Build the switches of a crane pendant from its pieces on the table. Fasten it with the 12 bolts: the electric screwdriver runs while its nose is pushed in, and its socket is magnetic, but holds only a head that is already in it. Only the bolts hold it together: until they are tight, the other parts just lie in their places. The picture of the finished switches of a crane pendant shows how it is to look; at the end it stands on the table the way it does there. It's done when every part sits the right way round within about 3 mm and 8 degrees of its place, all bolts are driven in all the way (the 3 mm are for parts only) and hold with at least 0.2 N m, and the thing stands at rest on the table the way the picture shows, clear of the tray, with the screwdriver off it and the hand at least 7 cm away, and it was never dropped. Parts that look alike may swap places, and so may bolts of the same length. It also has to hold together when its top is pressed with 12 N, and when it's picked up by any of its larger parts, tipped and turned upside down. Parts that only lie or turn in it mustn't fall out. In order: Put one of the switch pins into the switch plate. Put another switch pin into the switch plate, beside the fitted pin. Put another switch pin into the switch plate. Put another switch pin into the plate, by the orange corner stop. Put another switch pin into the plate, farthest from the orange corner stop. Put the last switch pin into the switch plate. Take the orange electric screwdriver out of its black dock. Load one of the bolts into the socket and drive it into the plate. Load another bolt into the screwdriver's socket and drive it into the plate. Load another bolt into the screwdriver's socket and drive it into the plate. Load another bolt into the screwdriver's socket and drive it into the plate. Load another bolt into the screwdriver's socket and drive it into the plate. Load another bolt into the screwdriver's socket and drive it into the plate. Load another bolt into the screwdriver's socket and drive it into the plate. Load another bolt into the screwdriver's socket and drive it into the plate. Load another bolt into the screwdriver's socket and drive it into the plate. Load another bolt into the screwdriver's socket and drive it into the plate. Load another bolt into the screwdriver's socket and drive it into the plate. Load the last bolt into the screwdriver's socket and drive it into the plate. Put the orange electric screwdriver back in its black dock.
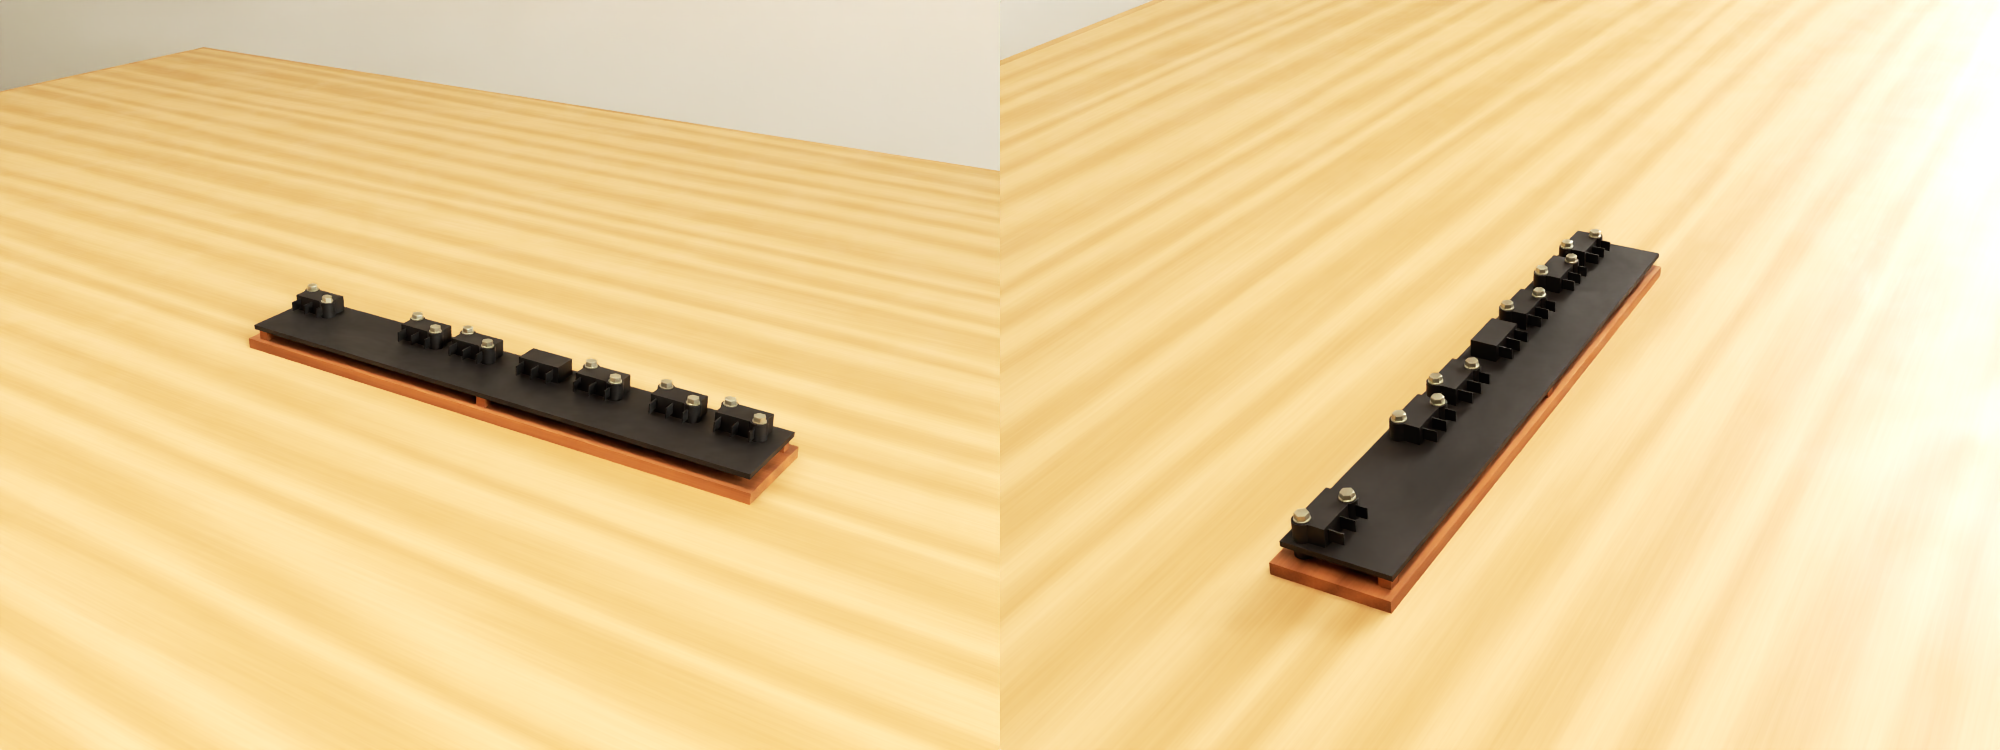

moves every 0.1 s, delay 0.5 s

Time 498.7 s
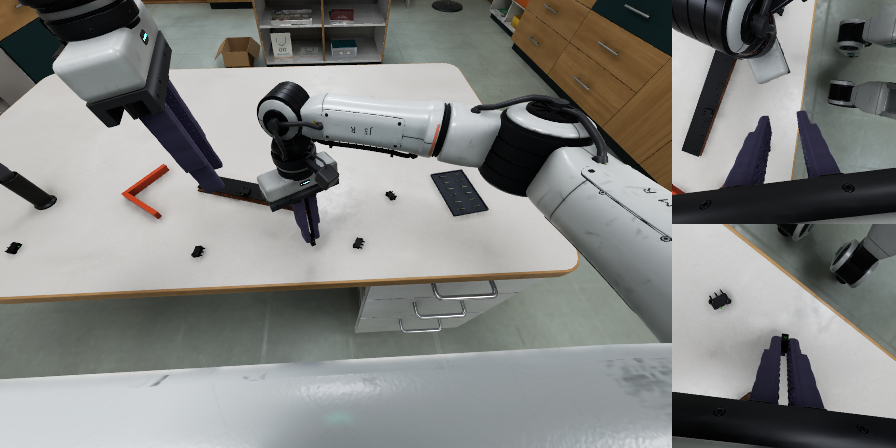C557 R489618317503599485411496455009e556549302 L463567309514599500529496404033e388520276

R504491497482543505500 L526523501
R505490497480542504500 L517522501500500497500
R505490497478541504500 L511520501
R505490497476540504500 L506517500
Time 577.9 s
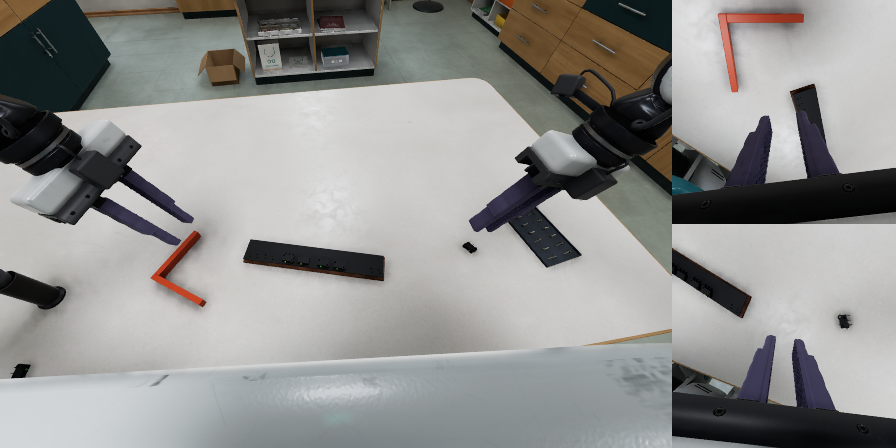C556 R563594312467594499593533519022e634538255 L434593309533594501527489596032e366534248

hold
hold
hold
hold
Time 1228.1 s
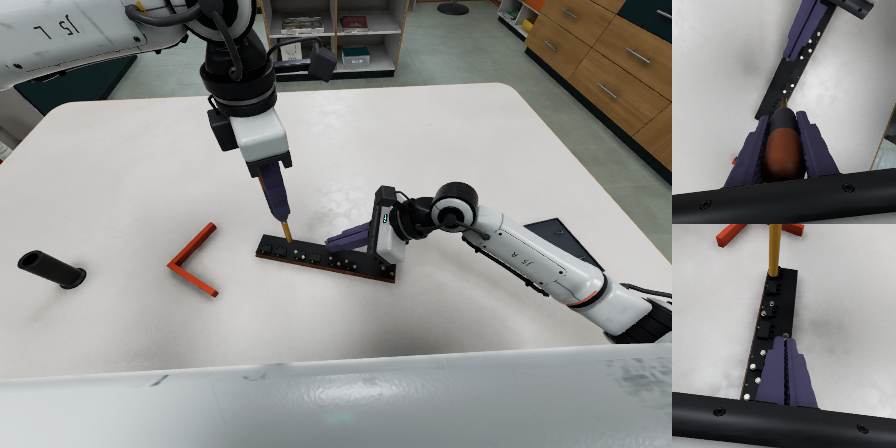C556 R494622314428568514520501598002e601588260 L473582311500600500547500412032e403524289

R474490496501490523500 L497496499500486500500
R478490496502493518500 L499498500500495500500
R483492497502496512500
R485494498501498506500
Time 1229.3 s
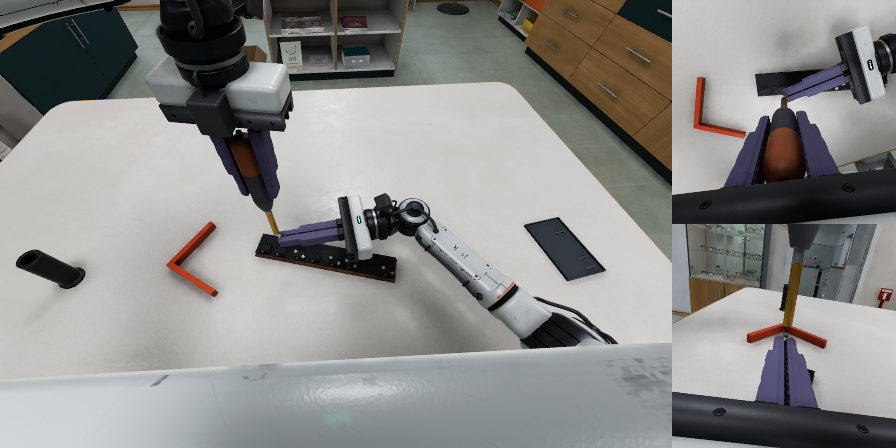C556 R472610315401510487487500599002e582599263 L472573314500600500599500487032e402517289

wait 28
L501501500
L501502500
L500503500
L500503500
L500503500
L501502500
L501501500
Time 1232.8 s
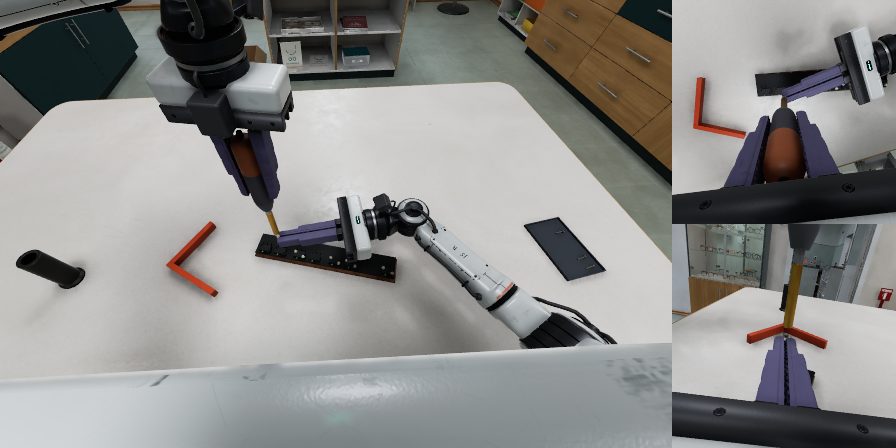C556 R471610315401510487487500599002e582599263 L472574314500600500599500487032e402517289

L500501500500502500500
L500500500500511500500
L500499499500523500500
L500499499500537500500
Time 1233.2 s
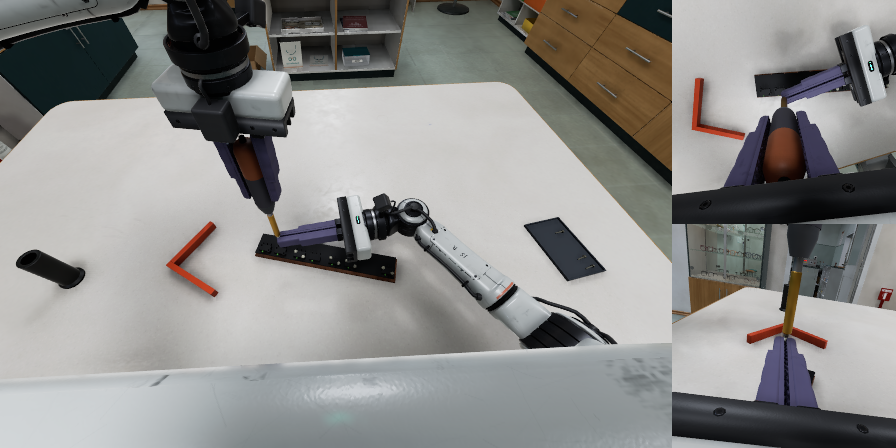C556 R471610315401510487487500599002e582599263 L472575314500600500599500487032e402518289

R500499500 L500500500500547500500e500503501
L500500500500551500500
L501500500500551500500
L501500500500548500500
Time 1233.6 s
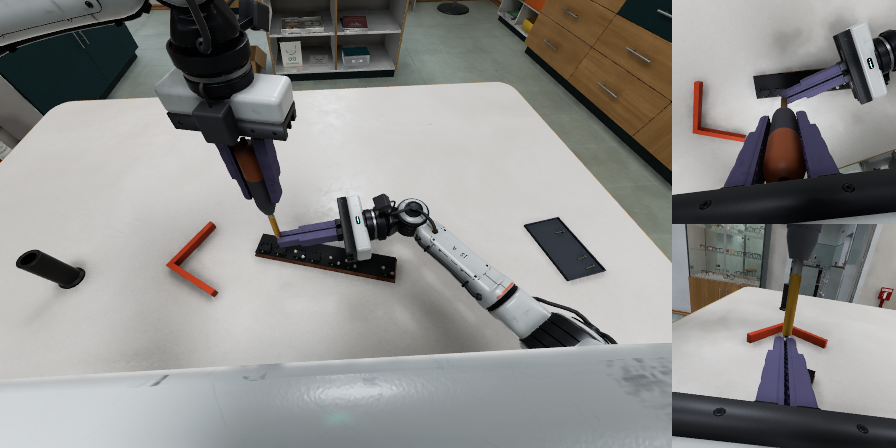C556 R471610315401511487487500599002e582599263 L472576314500600500598500480032e402518289

L501499500500542500500
L500499500500528499500
L500499500500514499500
L500500500500506500500
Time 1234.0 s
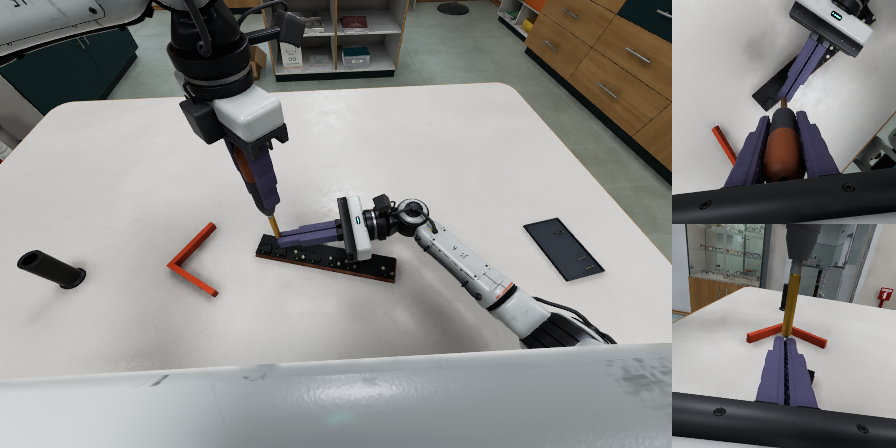C556 R471610315401511487487500599002e582599263 L472576314500600500565500424032e402520290

hold
hold
hold
hold
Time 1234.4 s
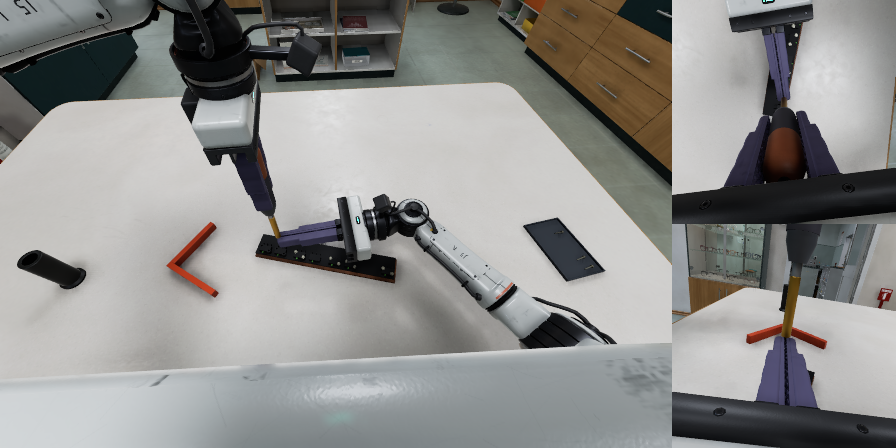C556 R471610315401510487487500599001e582599263 L472577314499600500510500401032e402523290

hold
hold
hold
hold
hold
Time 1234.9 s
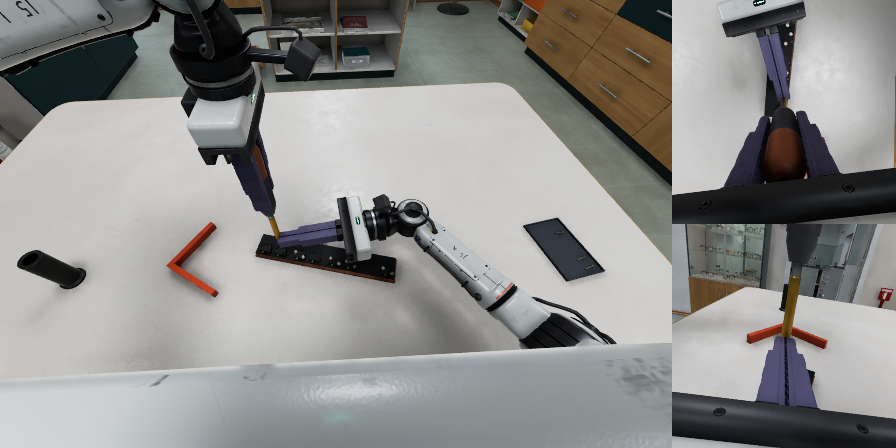C556 R471610315401510487487500599001e582600263 L472577315499600500505500400032e402523291

hold
hold
hold
hold
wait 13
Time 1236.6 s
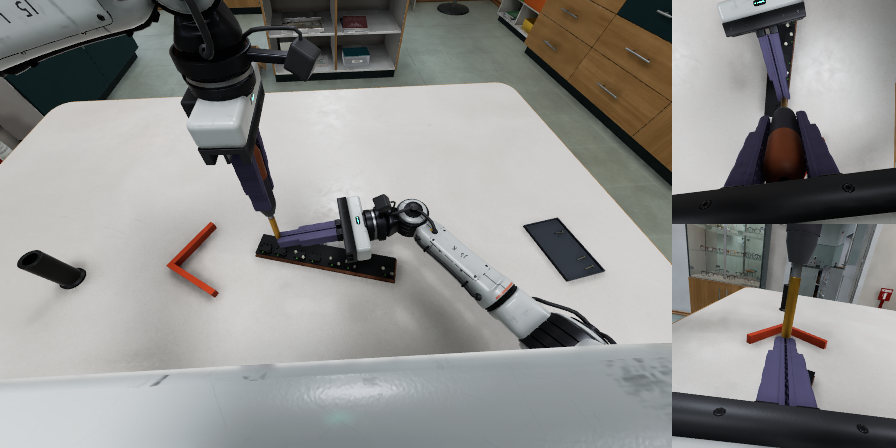C556 R471610315401510487487500599001e582599263 L472577315499600500505500400032e402523291

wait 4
R500500500500499500514
R500500500500499500512
hold
hold
hold
R503500500
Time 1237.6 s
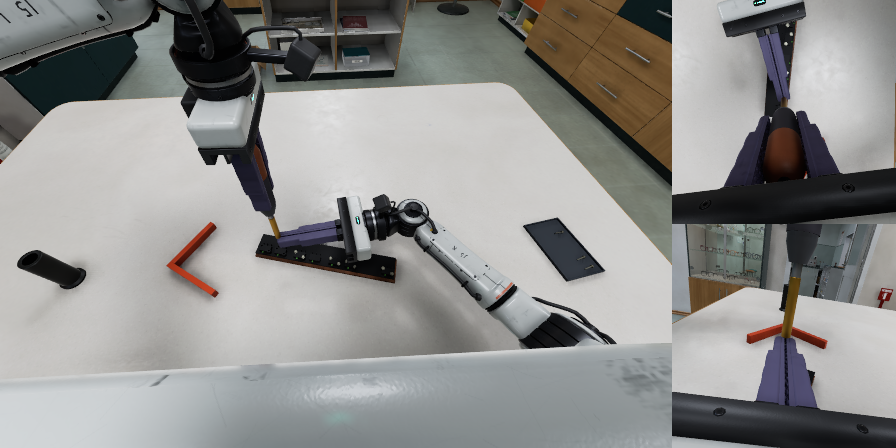C556 R471610315401510487487500599001e582599263 L472577315499600500505500400032e402523291

R507499500
R514499502
R521498503499500500500
R527499503494501496500e519497496 L500501500
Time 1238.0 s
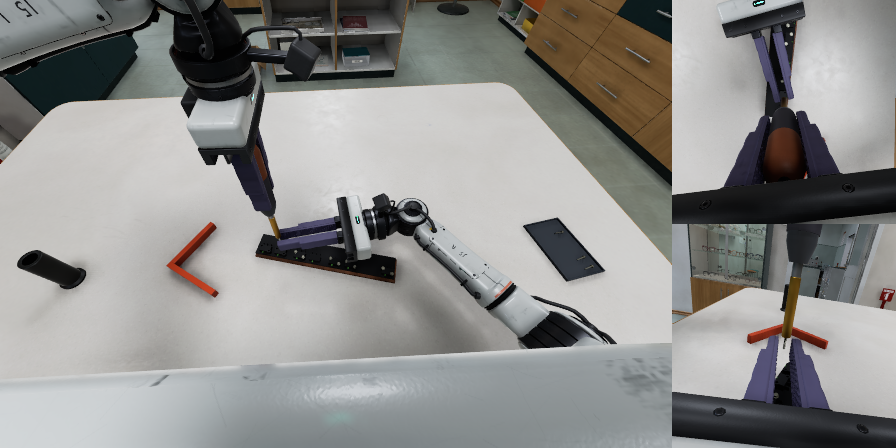C556 R471610315402510486486500599015e582599263 L472577315499600500505500400032e402523290

R532500502488502492500 L500503500
R539502502482504488500 L500509500
R546502503477505485500 L500516499
R551504504474507482500 L500521499e497507499
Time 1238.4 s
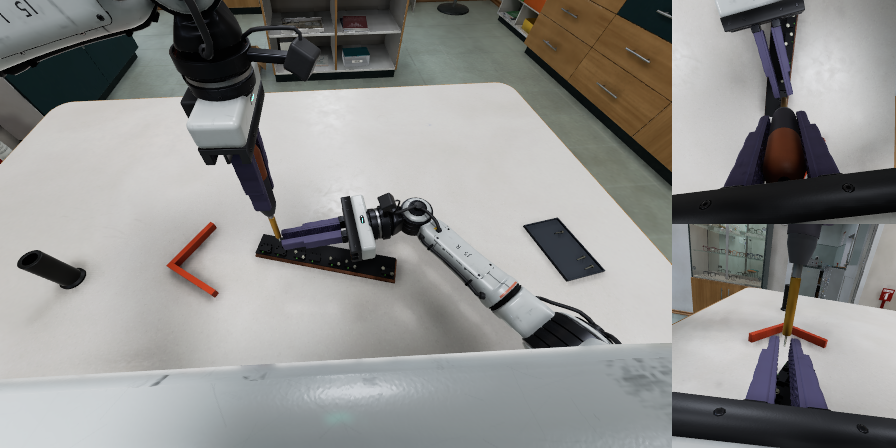C556 R475610315402510486486500599013e584599263 L472577315500600500505500400032e402523290

R553505505473509481500 L500521500
R553505505473511482500 L500515500
R552505506473513482497 L500508499
R552505506474514482506
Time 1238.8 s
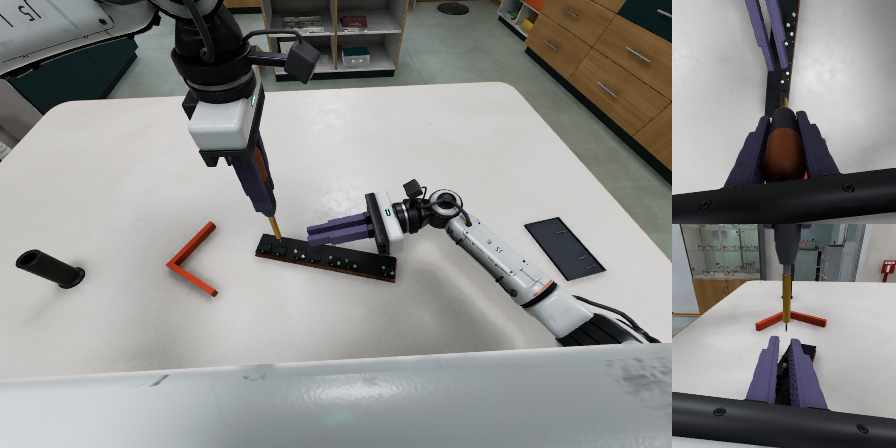C556 R489610316403519487491518598013e595594261 L472579315500600500505500400032e402524290

R552503506476515482500 L500500500
R553502506477517482500
R553502505477519481500
R553503505478520482500
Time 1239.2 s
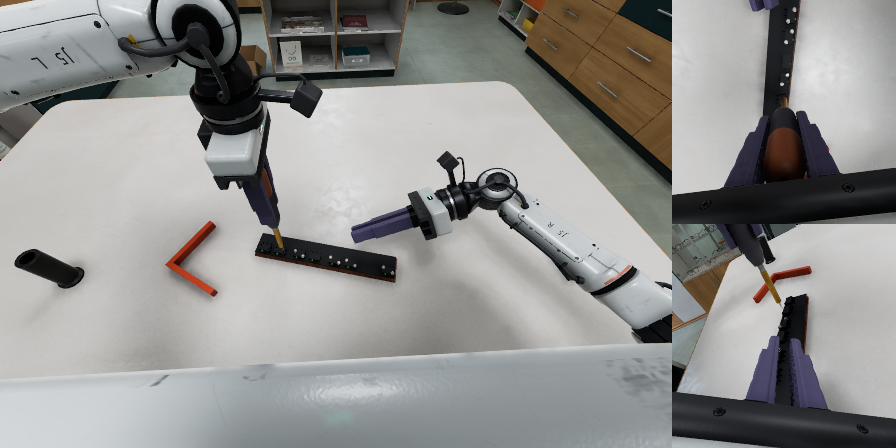C556 R512611318409541488514555582013e612582262 L472587315499600500505500400032e401527290

R553503505480521482500
R553503505481523482500
R554503506483524482500
R555503506484525483500
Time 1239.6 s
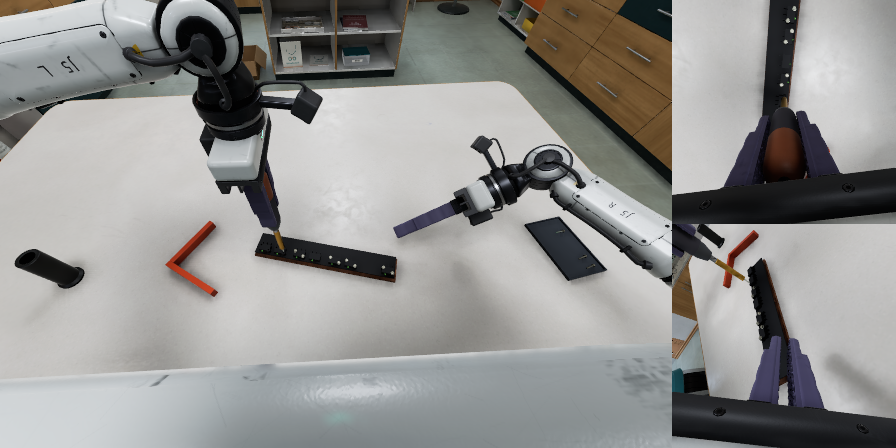C556 R535613321421560489548572550009e622569261 L472588314500600500505500400032e401527290

R555502506485526483500
R555502506487526483500
R554503506489527483500
R554502506490528483500
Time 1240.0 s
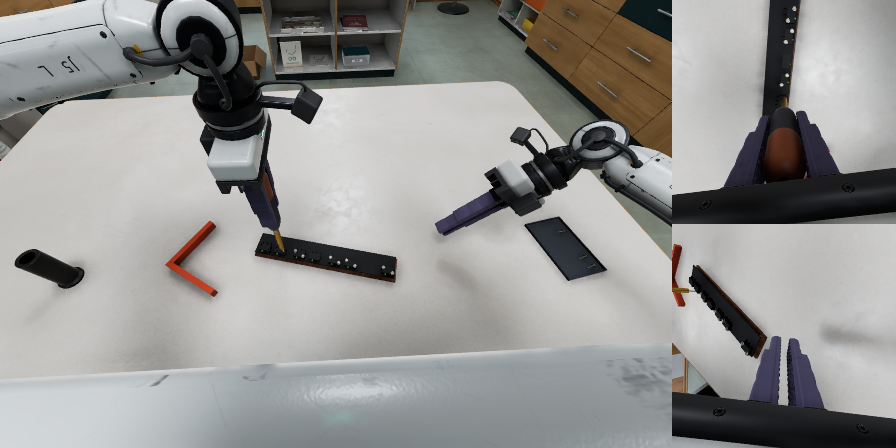C556 R559614323437577491577564507009e628558259 L472588314499600500505500400032e401527290

R555502505492529483500
R556501505494530484500
R556501505495530484500
R554500505497529484500
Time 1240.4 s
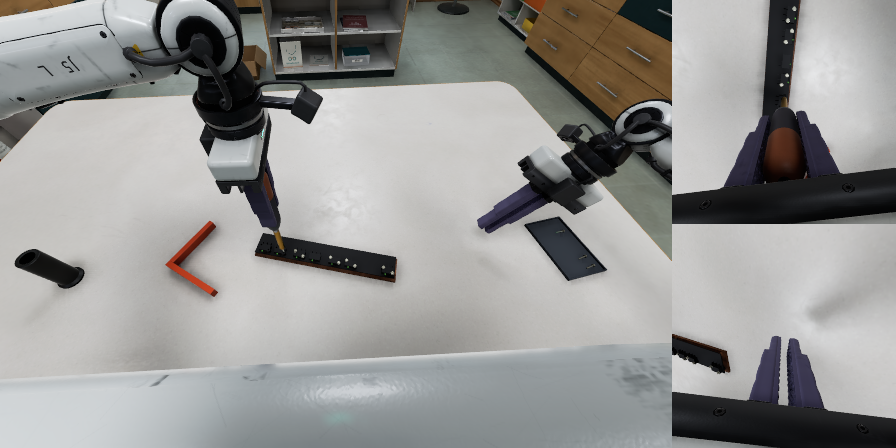C556 R583615326455589494584539462009e631552257 L472588314499600500505500400032e401527290

R551500504499528485500
R540504503500522489500
R525512502500514493500
R512517501500507496500
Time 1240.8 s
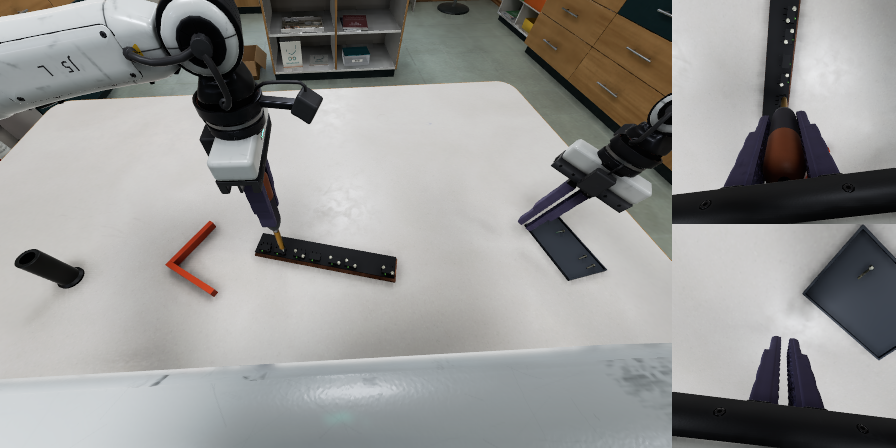C556 R605616328474597497568516429009e633548255 L472588314499600500505500400032e401527290

R504518500
R501514499
R500508499
R500503500
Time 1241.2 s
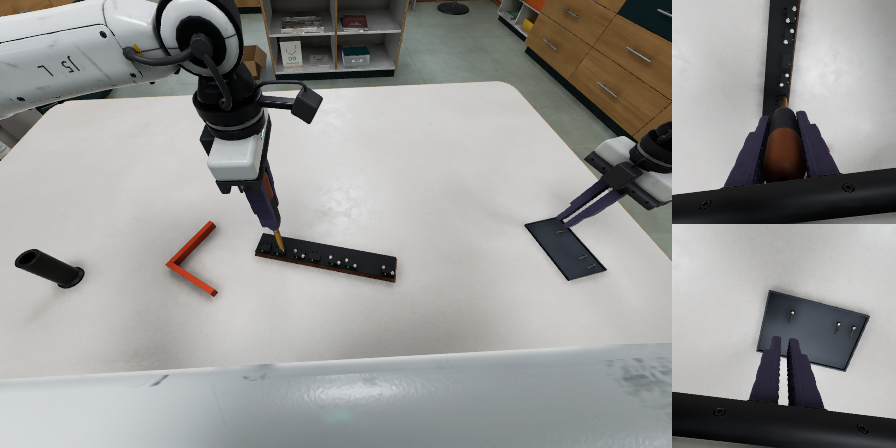C556 R629616330496600500530501405009e633546255 L472588314499600500505500400032e401527290

hold
hold
hold
hold
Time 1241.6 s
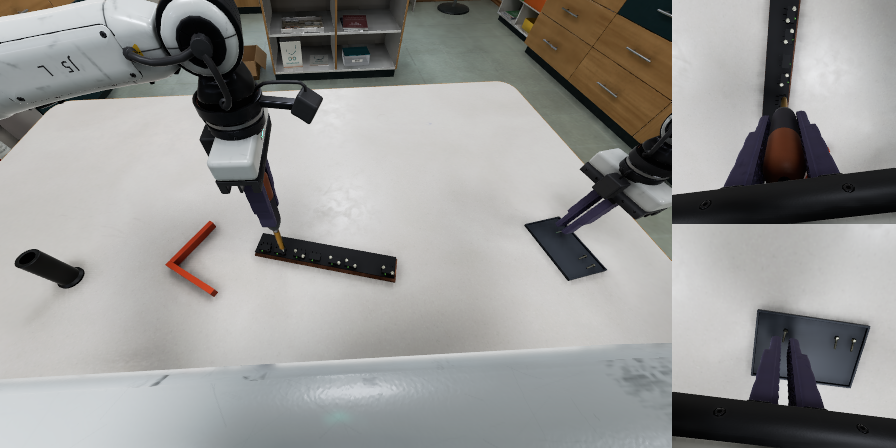C556 R633623330500600499524500403009e633548256 L472588314499600500505500400032e401527290

hold
R500500500
hold
hold
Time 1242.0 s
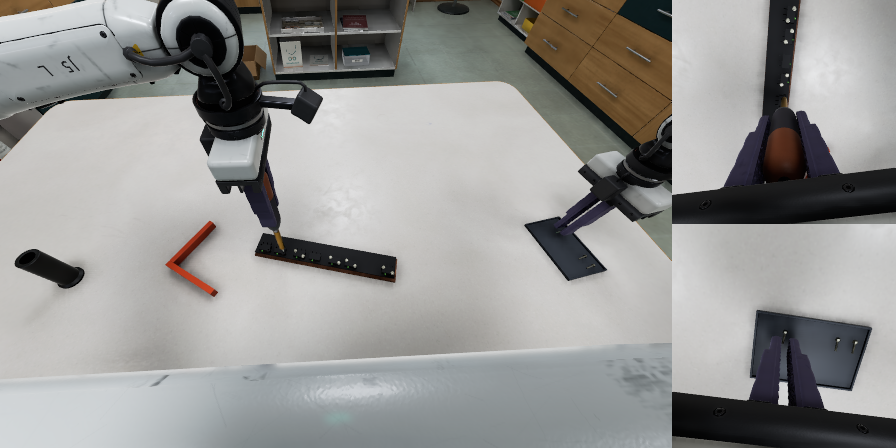C556 R633624330500600500524500403009e633549255 L472588314499600500505500400032e401527290

hold
hold
hold
hold
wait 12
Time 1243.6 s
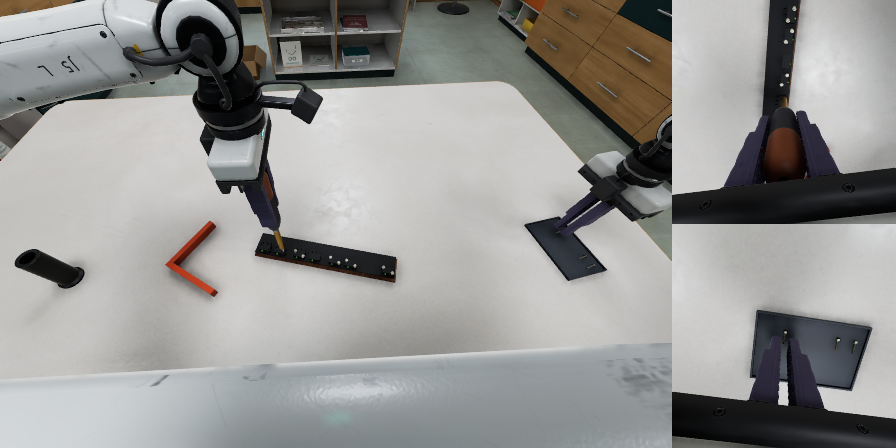C556 R633624330500600500524500403009e633549255 L472588314499600500505500400032e401527290

hold
hold
hold
hold
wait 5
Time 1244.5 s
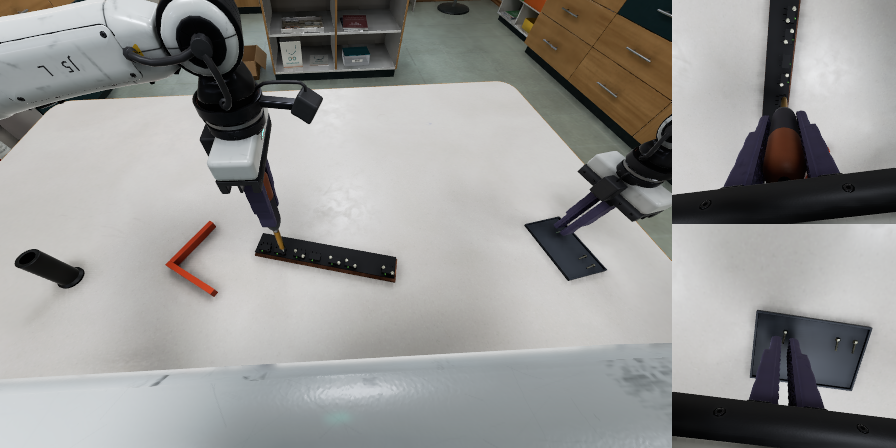C556 R633624330500600500524500403009e633549255 L472588314499600500505500400032e401527290

hold
hold
hold
hold
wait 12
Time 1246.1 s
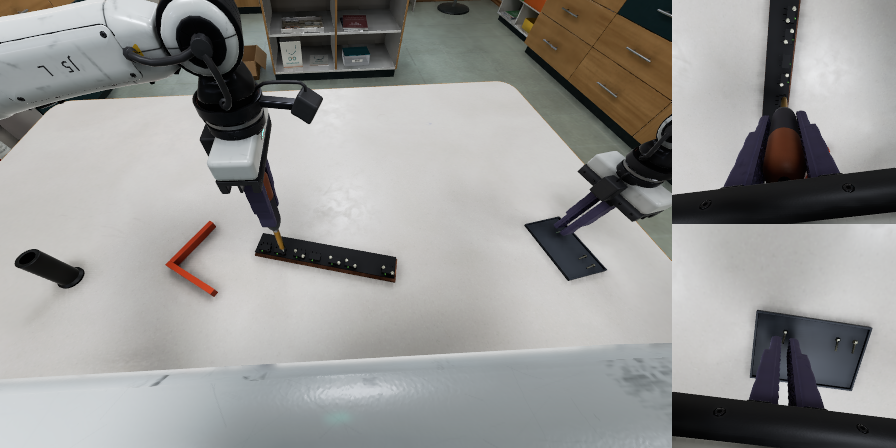C556 R633624330500600500524500403009e633549255 L472588314499600500505500400032e401527290

hold
hold
hold
hold
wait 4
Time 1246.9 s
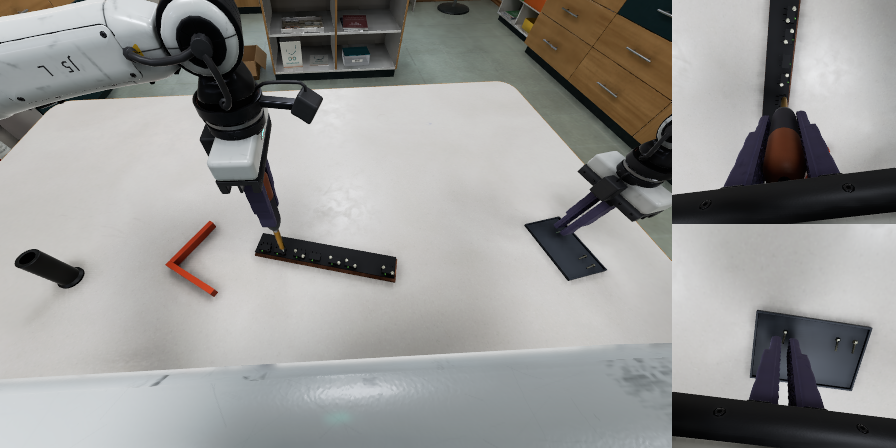C556 R633624330500600500524500403009e633549255 L472588314499600500505500400032e401527290

hold
hold
hold
hold
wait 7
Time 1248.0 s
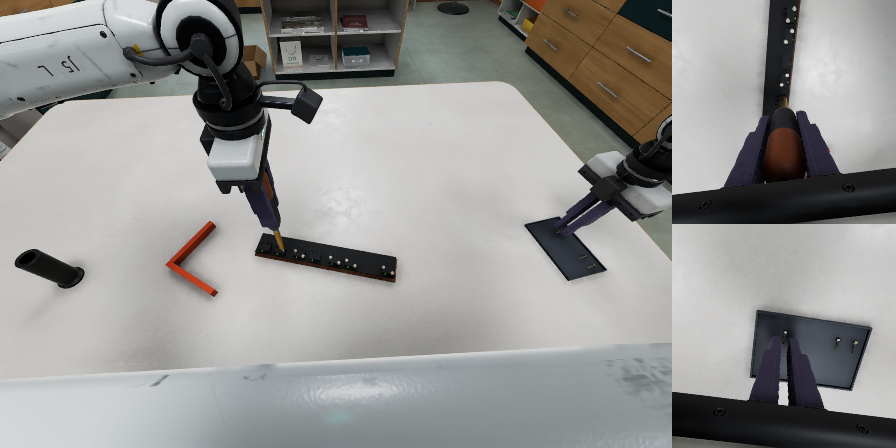C556 R633624330500600500524500403009e633549255 L472588314499600500505500400032e401527290

hold
hold
hold
hold
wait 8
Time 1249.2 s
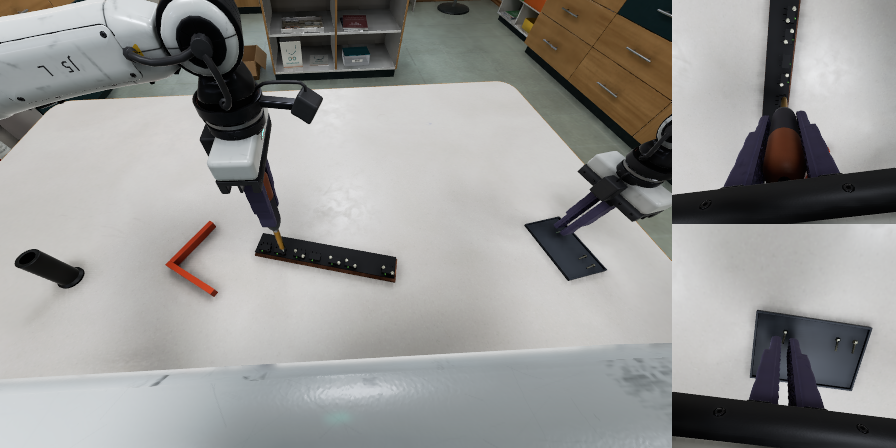C556 R633624330500600500524500403009e633549255 L472588314499600500505500400032e401527290

hold
hold
hold
hold
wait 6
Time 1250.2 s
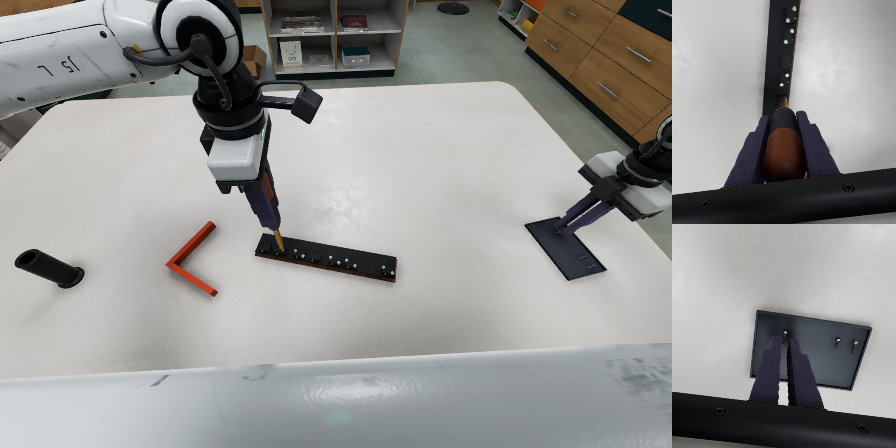C556 R633624330500600500524500403009e633549255 L472588314499600500505500400032e401527290

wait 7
L500500499
hold
L499501499
hold
L500500500
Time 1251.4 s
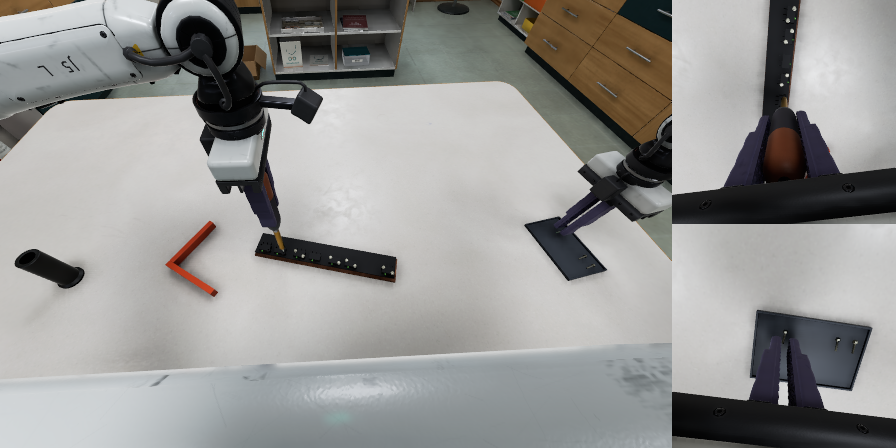C556 R633624330500600500524500403009e633549255 L472588314499600500505500400032e401527290

hold
hold
L500500500
hold
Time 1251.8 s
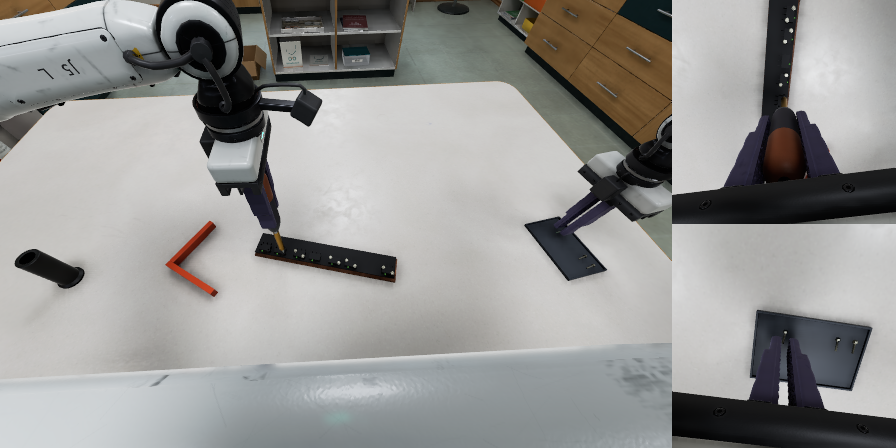C556 R633624330500600500524500403009e633549255 L472589314499600500505500400032e401527290

hold
hold
hold
hold
L500500500
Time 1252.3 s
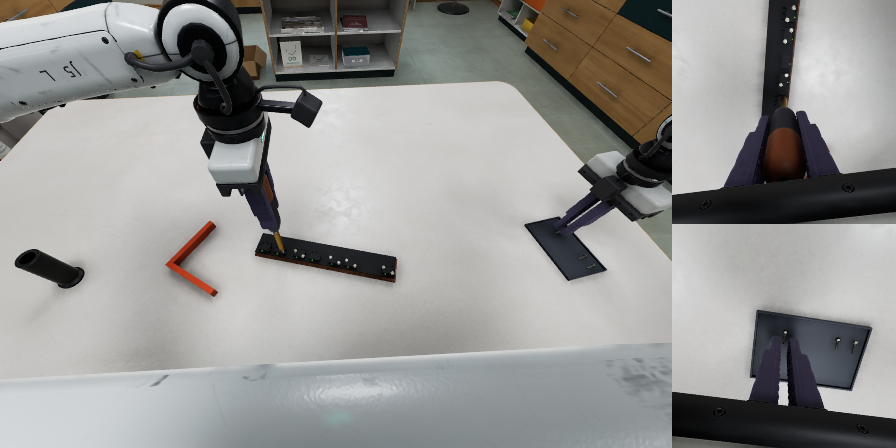C556 R633624330500600500524500403009e633549255 L472589314499600500505500400032e401528290

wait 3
L500500500
L500501500
hold
hold
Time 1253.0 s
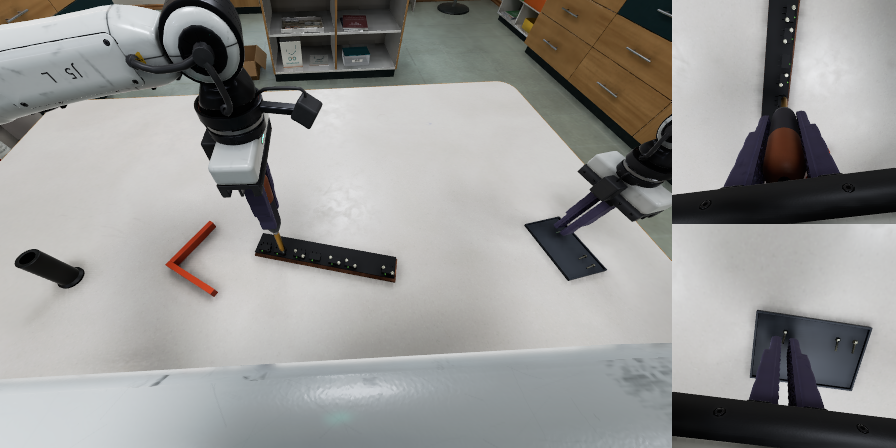C556 R633624330500600500524500403009e633549255 L472589314499600500505500400032e401528290

hold
hold
hold
hold
L501500499
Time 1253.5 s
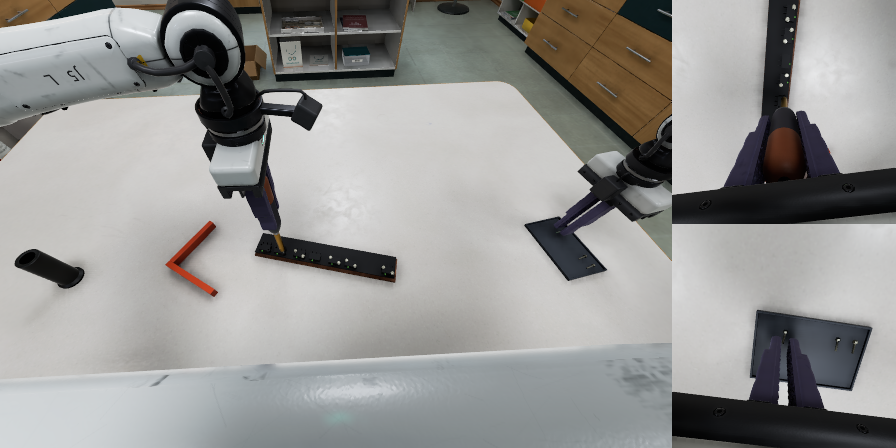C556 R633624330500600500524500403009e633549255 L472590314499600500505500400032e401528290

L501501499
L500502500
L500502500
L500501500
L500500500
L500500500
hold
L500500500
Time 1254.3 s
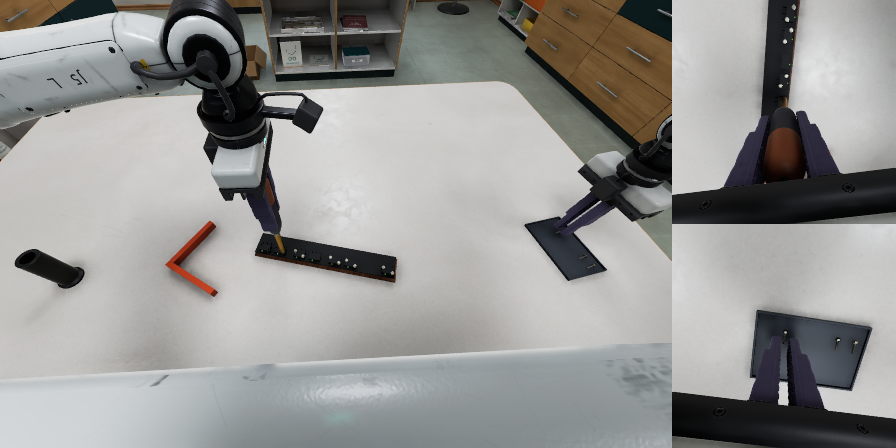C556 R633624330500600500524500403009e633549255 L472591314499600500505500400032e401529290

L500501500
hold
L500500500
hold
